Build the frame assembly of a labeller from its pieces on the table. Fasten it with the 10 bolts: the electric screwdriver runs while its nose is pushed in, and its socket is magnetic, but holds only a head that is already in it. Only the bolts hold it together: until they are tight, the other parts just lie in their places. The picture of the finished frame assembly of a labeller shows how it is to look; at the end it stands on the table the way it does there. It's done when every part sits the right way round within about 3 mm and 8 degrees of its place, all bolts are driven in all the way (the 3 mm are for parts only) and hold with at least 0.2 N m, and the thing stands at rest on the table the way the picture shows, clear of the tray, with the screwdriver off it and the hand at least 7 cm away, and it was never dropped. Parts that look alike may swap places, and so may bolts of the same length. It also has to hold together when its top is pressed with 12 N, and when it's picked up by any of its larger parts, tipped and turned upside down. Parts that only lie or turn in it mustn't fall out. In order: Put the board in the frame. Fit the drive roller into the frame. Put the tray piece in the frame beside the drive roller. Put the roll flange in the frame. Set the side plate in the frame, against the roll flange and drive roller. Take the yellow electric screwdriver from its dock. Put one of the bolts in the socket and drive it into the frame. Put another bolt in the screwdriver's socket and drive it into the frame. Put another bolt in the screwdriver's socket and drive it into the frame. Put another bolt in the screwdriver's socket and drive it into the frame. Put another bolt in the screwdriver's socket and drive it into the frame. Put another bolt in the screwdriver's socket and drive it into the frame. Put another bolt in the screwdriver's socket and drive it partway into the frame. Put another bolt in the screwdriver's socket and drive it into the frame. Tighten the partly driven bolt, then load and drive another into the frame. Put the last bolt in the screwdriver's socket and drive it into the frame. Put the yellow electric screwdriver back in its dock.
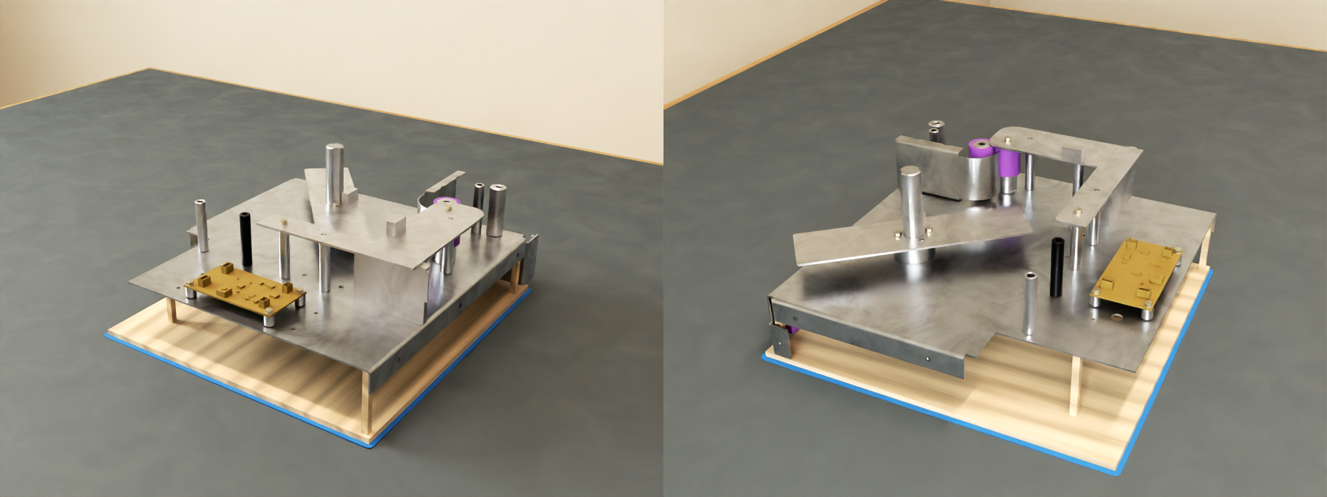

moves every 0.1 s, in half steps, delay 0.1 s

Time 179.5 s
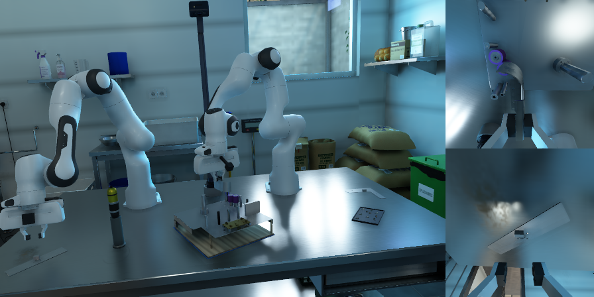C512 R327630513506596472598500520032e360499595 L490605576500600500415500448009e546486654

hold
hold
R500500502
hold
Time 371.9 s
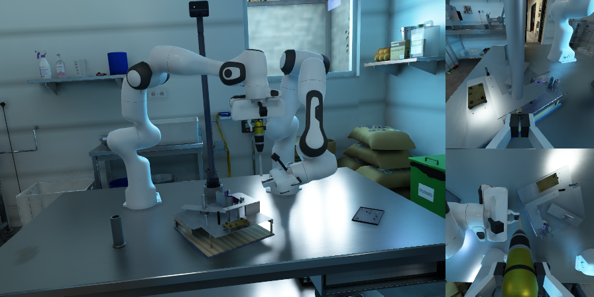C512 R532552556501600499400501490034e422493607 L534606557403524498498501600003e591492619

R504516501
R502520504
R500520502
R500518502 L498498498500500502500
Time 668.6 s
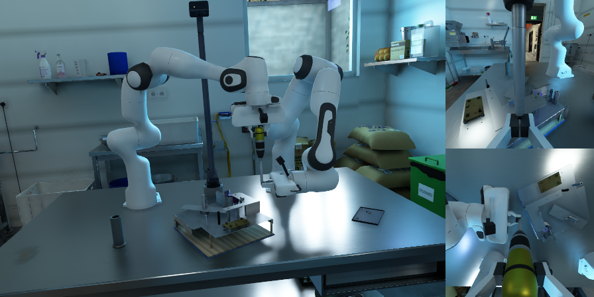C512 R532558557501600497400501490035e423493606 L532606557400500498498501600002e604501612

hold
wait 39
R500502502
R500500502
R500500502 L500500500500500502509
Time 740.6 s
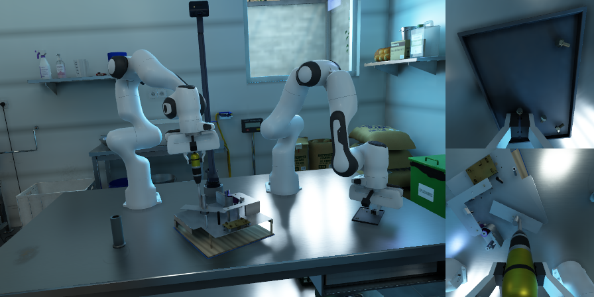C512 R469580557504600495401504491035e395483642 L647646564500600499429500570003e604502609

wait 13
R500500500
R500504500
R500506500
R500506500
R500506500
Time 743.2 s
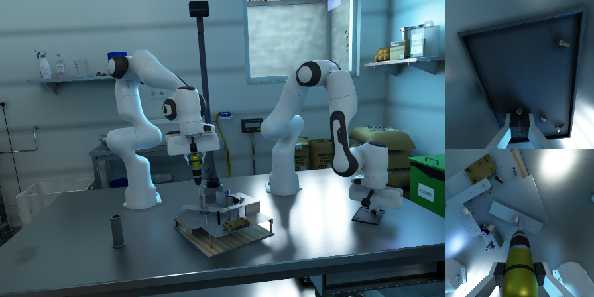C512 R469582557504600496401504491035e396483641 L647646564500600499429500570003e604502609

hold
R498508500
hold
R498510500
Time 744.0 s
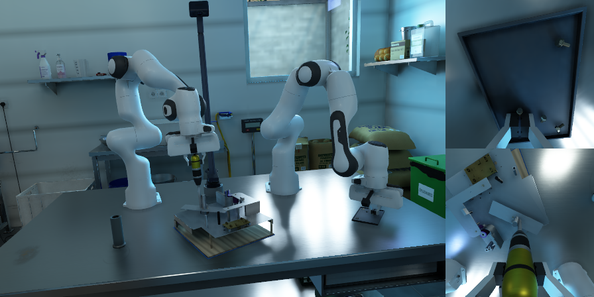C512 R469582557504600496401504490035e396483641 L647646564500600499429500570003e604502609

hold
hold
hold
R498508502
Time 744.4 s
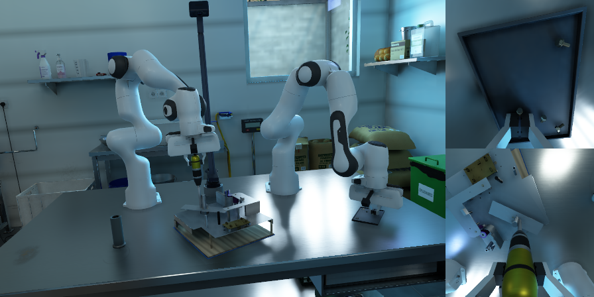C512 R470582557504600496401504490035e396483641 L647646564500600499429500570003e604502609

hold
R498510502
hold
hold
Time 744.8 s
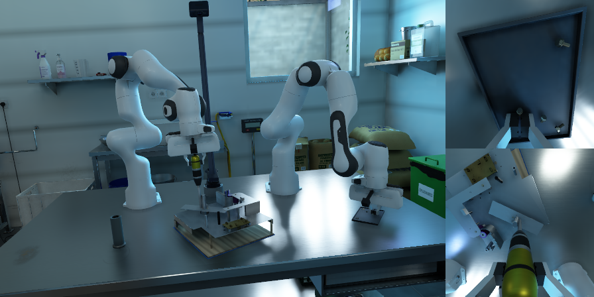C512 R469582557504600495401504490035e396483641 L647646564500600499429500570003e604502609

hold
hold
hold
hold
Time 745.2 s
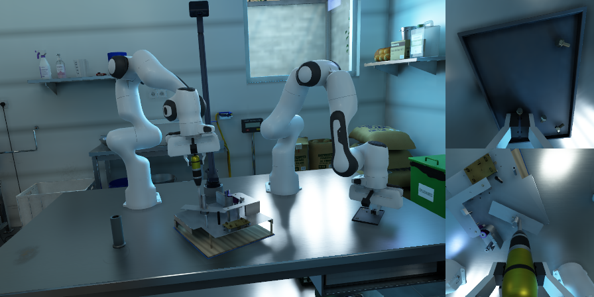C512 R469583557504600495401504490035e396483641 L647646564500600499429500570003e604502609

R498510500
hold
hold
hold
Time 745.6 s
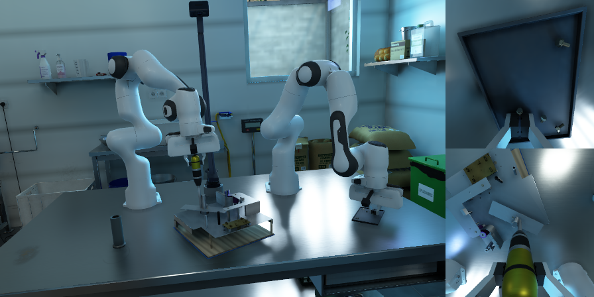C512 R469583557504600496401504490035e396483641 L647646564500600499429500570003e604502609

hold
R498510502
hold
hold
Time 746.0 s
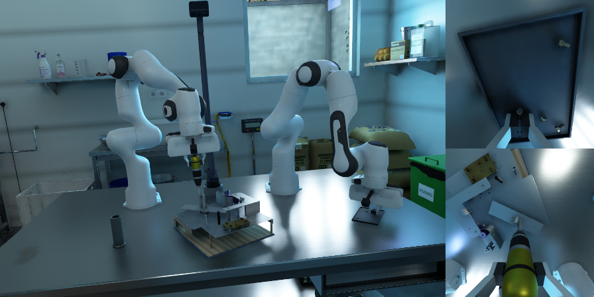C512 R469583557504600495401504490035e396483641 L647646564500600499429500570003e604502609

R498510500
hold
hold
hold
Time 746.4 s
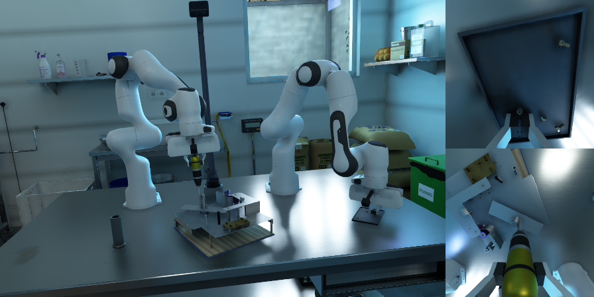C512 R469583557504600496401504490035e396483641 L647646564500600499429500570003e604502609

hold
hold
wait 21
R498508502
hold
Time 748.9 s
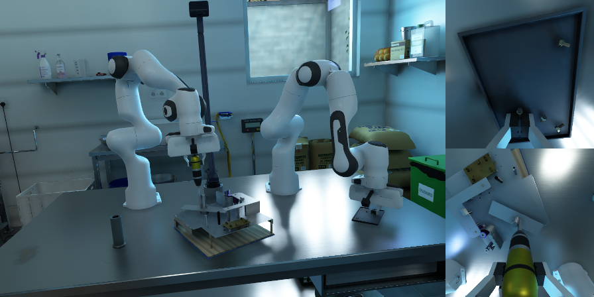C512 R469583557504600496401504490035e396483641 L647646564500600499429500570003e604502609

hold
hold
hold
hold
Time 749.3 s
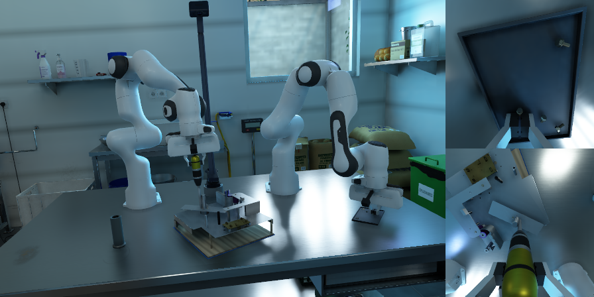C512 R469583557504600495401504490035e396483641 L647646564500600499429500570003e604502609

hold
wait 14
R498506500 L500494500
R498504500 L500488500
R498498500 L494474501
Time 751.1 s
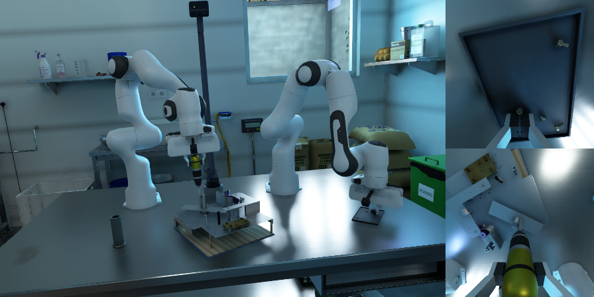C512 R469583557505600496401504490035e396483641 L647646564500600499429500570003e604502609

R498488500 L484462500500502504500
R498470500 L463456496499508512500
R496450500 L439460495501514522500
R502430500 L417466494498516531500
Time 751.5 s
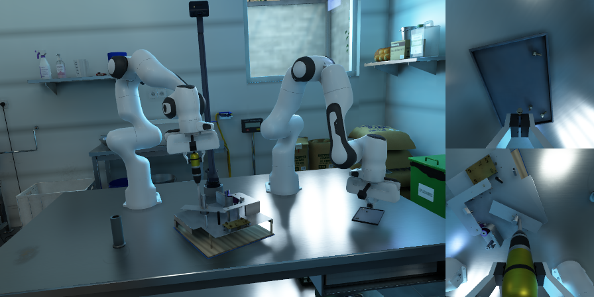C512 R469578557504600496401504491035e395483642 L641638563494600499431496573003e600497614

R508420501 L399472496496518535500
R530424500 L389474495494520537500
R556438497 L388472492494522537500
R581458500500500502500 L388468494493520539500
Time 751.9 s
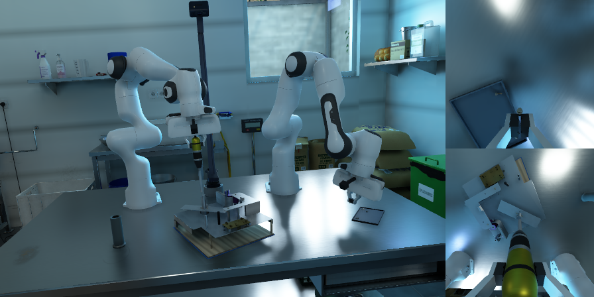C512 R473563557504600496401504491035e393484647 L620632562471596499445484582003e595492621

R597468502 L391464495491518539500
R605474505500498500500 L390464493489518540500
R607476503502498500500 L390466491489520540500
R609476499 L392468491488518538500
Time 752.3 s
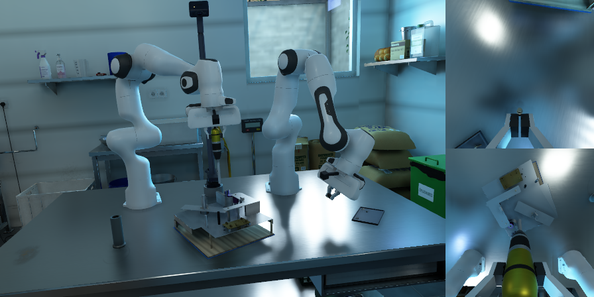C512 R493557558502600496400502490035e400483636 L597625561446584498462478590003e589489625

R608474495500500500500 L394470491487516538500
R610478493 L392474491485516540500
R608482493500500500500 L390474493485514540500
R598490494 L388472494483512538500
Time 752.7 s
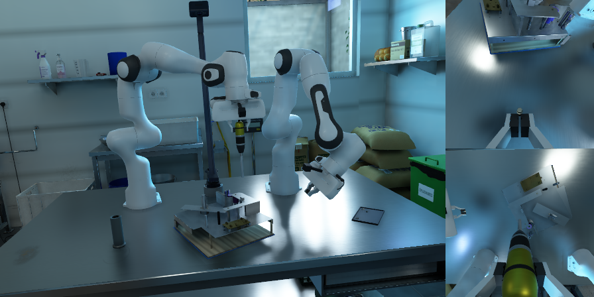C512 R516552557501600497400501491035e411486619 L575619559426567498480480596003e585488625

R584492496 L390468491483512538500
R558498497 L390468493481512539500e506506485
R530502498 L393470495481510539500
R510502499 L397472497482506536500
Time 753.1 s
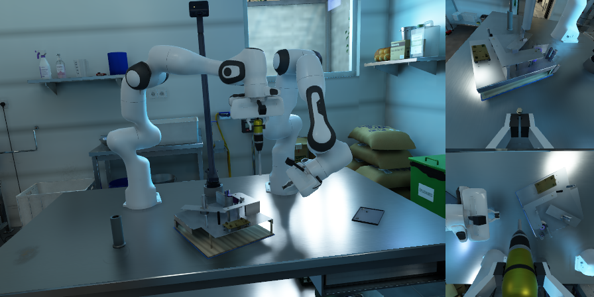C512 R532551556501600497400501491035e422492607 L552612558411545498493489599003e584489623

L405472494482506534500
L427478493485504526500
L457484495492502517500
L482492498497500508500
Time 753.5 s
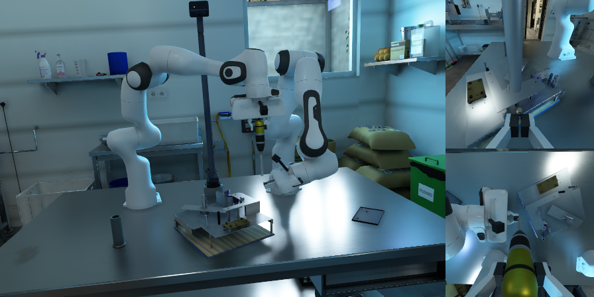C512 R532552556501600497400501490035e422493606 L534607557403526498498500600003e585491618

R500498500 L494498499
hold
hold
hold
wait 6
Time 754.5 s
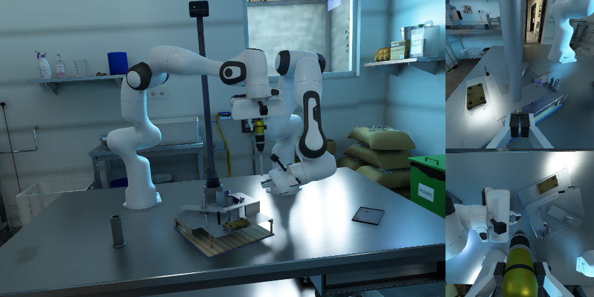C512 R532552556501600497400501491035e422493606 L533607556403523498498500600003e586491617

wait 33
R500502502
R498508502
R497516504
R496520502
R496522502
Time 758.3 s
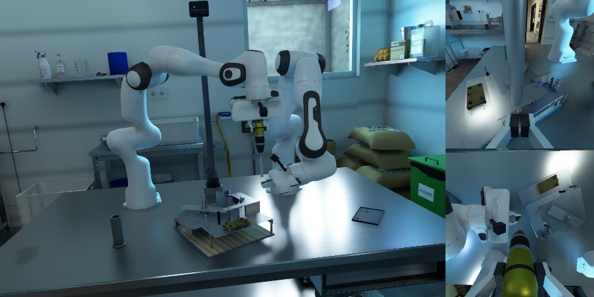C512 R532554556502600497400501491035e422493606 L533607556403523498498500600003e586491617

R498520500
R498518502 L500498500500500504500
R498512502 L500498500499500510500
R498510502 L500498500498500516500
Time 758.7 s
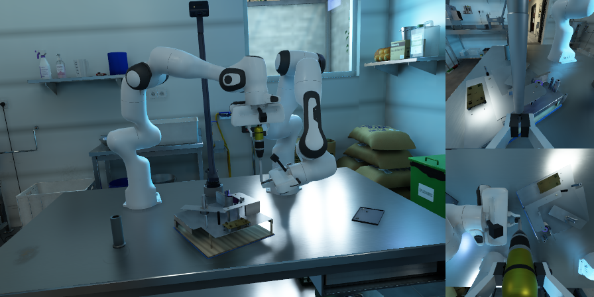C512 R532558557502600497400501491035e422493606 L533607556403523498498500600003e586491617

R498508500 L500498500499500522500
R498508498 L498498500501500526500
R498508498 L498496500501500524500
R500510498 L500496502500500518500
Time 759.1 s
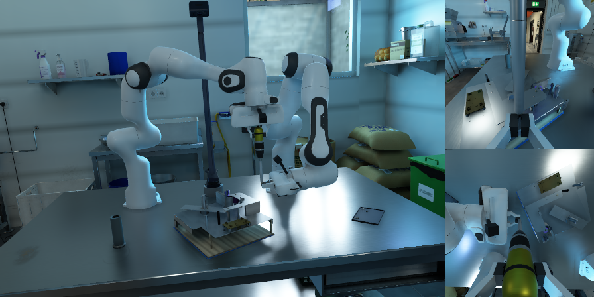C512 R531559557502600497400502491035e421492607 L533607556400508498498501600003e593496612

R500512498 L502496502499500510500
R500514498 L500498500
R500512498
R502508500
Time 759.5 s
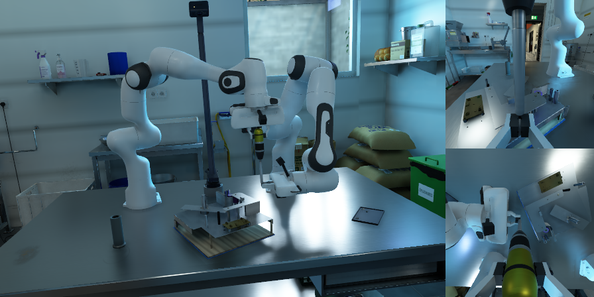C512 R531560557502600497400502490035e422493606 L533607557400500498498501600003e597499609

R502504500
R500500500
R500498502
R500498500
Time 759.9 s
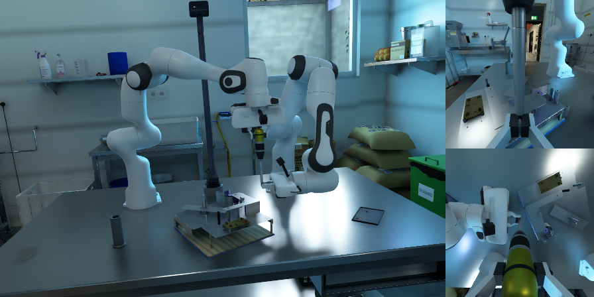C512 R532559557502600497400501490035e422493606 L533607557400500498498500600003e597499609

hold
hold
R498502500
hold
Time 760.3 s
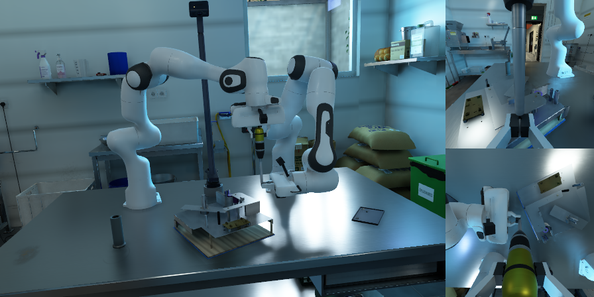C512 R532559557502600497400501490035e422493606 L533607557400500498498500600002e597499609

hold
hold
R500500500
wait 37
R498498500 L500498500500500502514
L500500500500500500509
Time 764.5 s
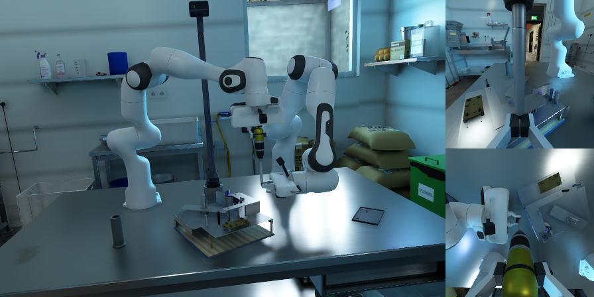C512 R532559557502600497400501490035e422493606 L532607557400500498498500600002e597499609

hold
hold
hold
hold
hold
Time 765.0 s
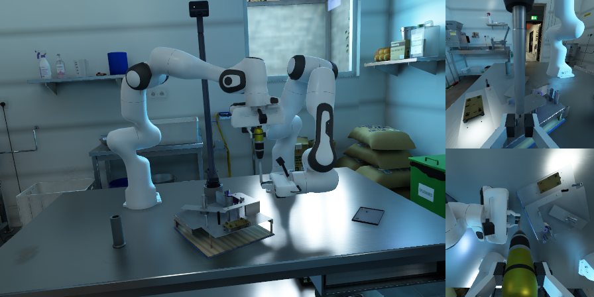C512 R532559557501600497400501491035e422493606 L532607557400500498498500600011e597499609

R500496500
R500494500
R502486500
R502478500
R502468500
R500462498
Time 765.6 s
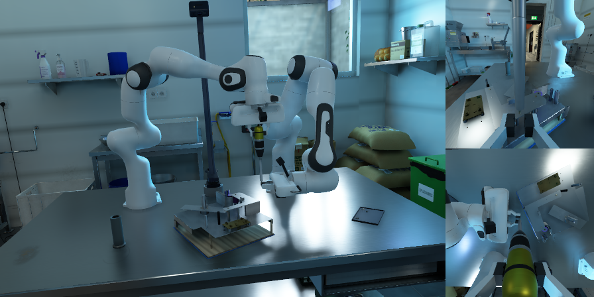C512 R532557557501600497400501491035e422493606 L532607557400500498498500600011e597499609

R500466498
R500476500
R500488500
R502494500
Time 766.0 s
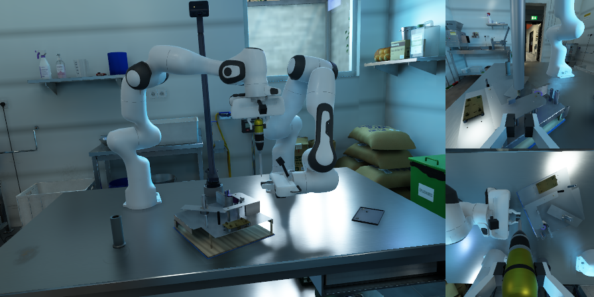C512 R532550557501600497400501491035e422492607 L532607557400500498498500600011e597499609

hold
hold
hold
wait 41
R495500495 L506502501502500498500
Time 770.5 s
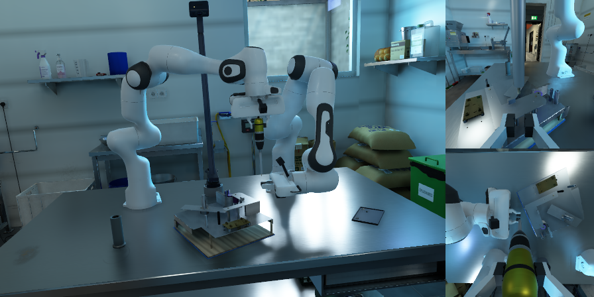C512 R532550556501600497400501490035e422492607 L532607557400500498498500600011e597499609

R486506486 L516504502503500494500
R470514465 L543510505506500483500
R453522447 L569518508509500471500
R441528429 L590522509512498462500
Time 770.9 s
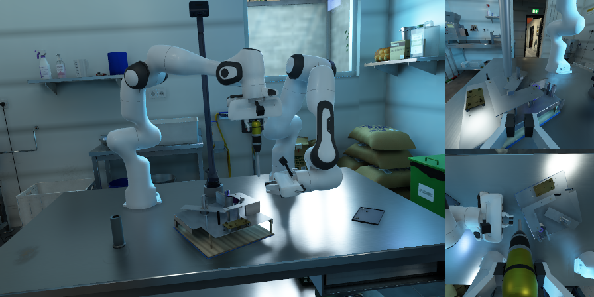C512 R528552552501600497400501490035e420492607 L539608557400509498497497600011e596497611

R436530419 L602524510513496458500
R440538423498500500500 L608526513513496456500
R448544436 L611528515513496456500
R465554458 L610530513513496454500
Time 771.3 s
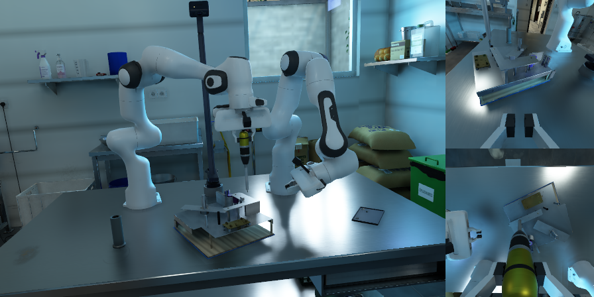C512 R515560536502600496401502490035e416491605 L560614560407538497493489599011e591492619

R479558476 L612530508513494454500
R493560491 L608530507513494454500
R497556494 L604530509513492454500
R500542500 L604530511511492454500
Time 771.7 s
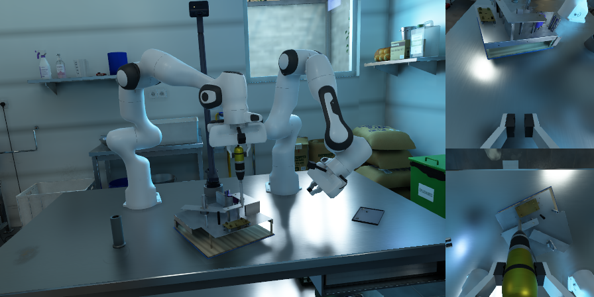C512 R511573530502600496400501490035e416492602 L583620562424565498483484597011e590489624

R500526502 L608528513509490455500
R500510502 L613528514508490453500
L613526514508488453500
L611526515506488453500
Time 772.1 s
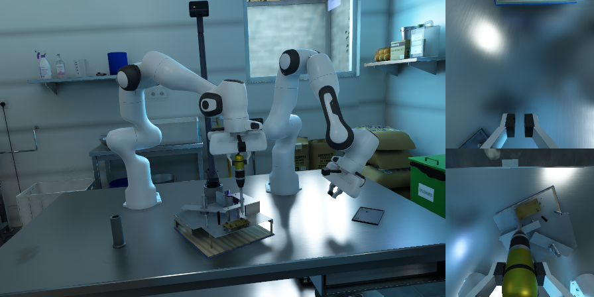C512 R511578531502600496400501490035e417493600 L606626565449586498471484594011e590489626

L611526515506488453500
L610528513506488453500e529512490
L610528509505488455500
L596530508501488460500
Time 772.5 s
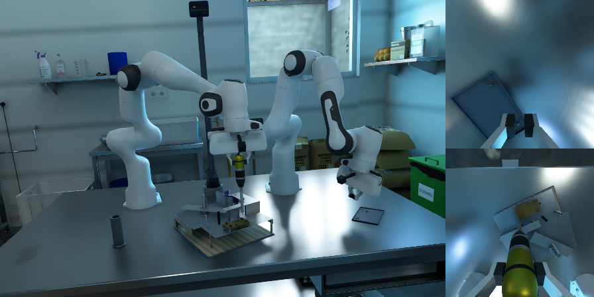C512 R511578531502600496400501490035e417493600 L630631568479598500458491590011e594490625

L577532507500490466500
L549530504501494478500
L525522503501498488500
L508512501
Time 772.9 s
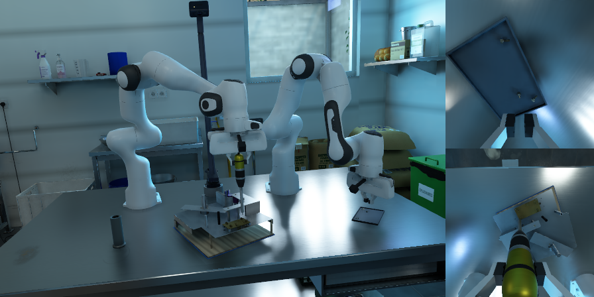C512 R511578531502600496400501490035e417493600 L644637569498600500451499587011e600495619

hold
hold
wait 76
R500500500 L500502500500500500497
R500502502 L500508500500500500509
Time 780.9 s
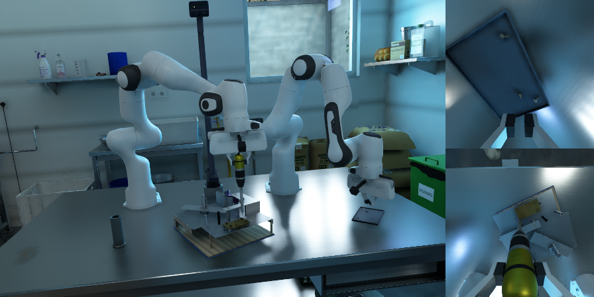C512 R511578531502600496400501490035e417493600 L644638570500600500452500588011e600495618

R500506502 L500518502500502500500
R500508500 L500526504
R498510498 L500524502
R498508498 L500516500
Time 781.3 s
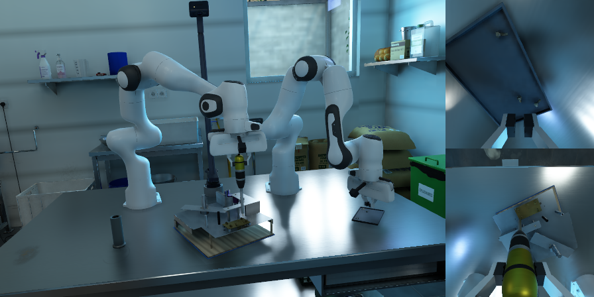C512 R511579531502600496400501490035e417493600 L644641570500600500452500588010e602497616

R498506500 L500512498
R500504500 L500512498
R500504500 L498514500
R500504500 L498512502
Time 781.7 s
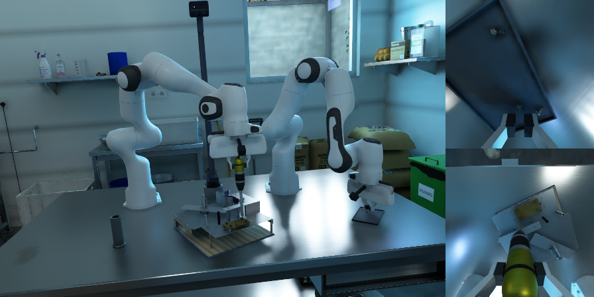C512 R510581531502600496400501490035e417494599 L644645570500600500452500588010e604499614

R500504500 L500508502
hold
hold
hold
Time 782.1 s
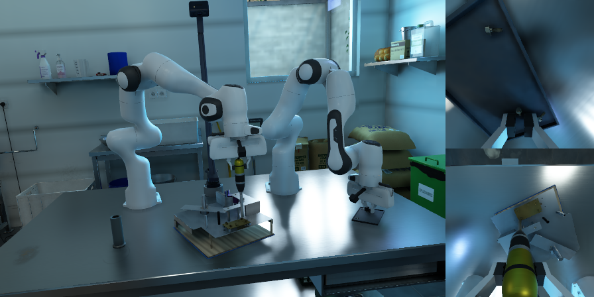C512 R510582531502600496400501490035e417494599 L644646570500600500452500588010e605501613

hold
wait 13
L500500500500502500497
hold
L500500500500500500509
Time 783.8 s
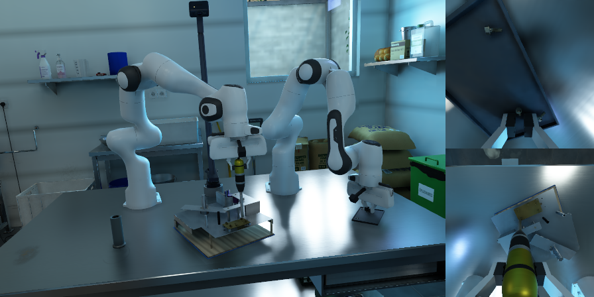C512 R510582531502600496400501490035e417494599 L644646570500600500453500588010e605500613

L500500500500500500497
hold
L500500500500500500497
hold
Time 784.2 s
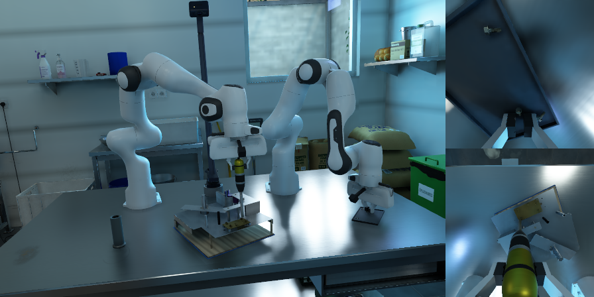C512 R510582531502600496400501490035e417494599 L644646570500600500453500588004e605501613

L500500500500500500497
hold
hold
L500500500500500500509
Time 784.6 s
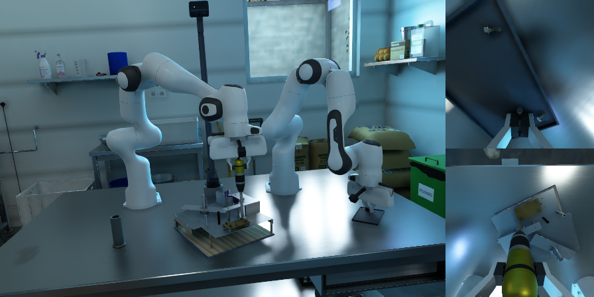C512 R510582531502600496400501490035e417494599 L644646570500600500453500588002e605501613

hold
hold
hold
hold
L500500500500500500509
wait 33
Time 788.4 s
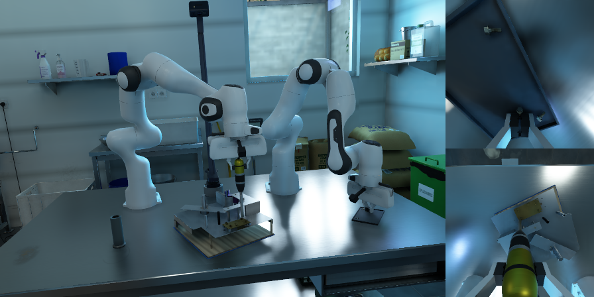C512 R510582531502600496400501490035e417494599 L644646570500600500453500588003e605501613

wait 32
R500500500
R500502500
hold
R500502500
R500502500
hold
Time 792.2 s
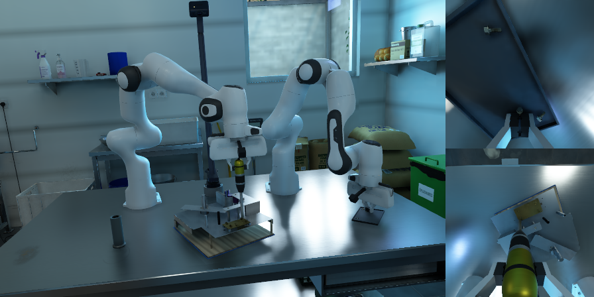C512 R510583531502600496400501490035e417494599 L644646570500600500453500588003e605501613

hold
hold
R500502500
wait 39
R500504500
R500506500
R500510500
R498512500
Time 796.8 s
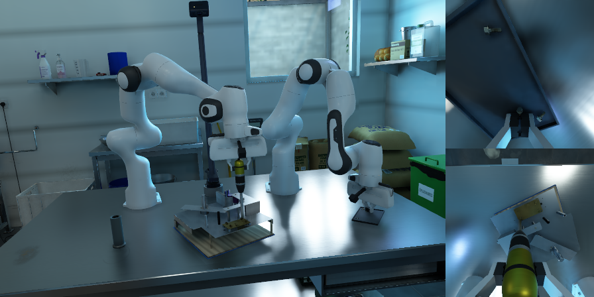C512 R510583531502600496400501490035e418494599 L644646570500600500453500588003e605501613

hold
R500508500
R500508500
hold
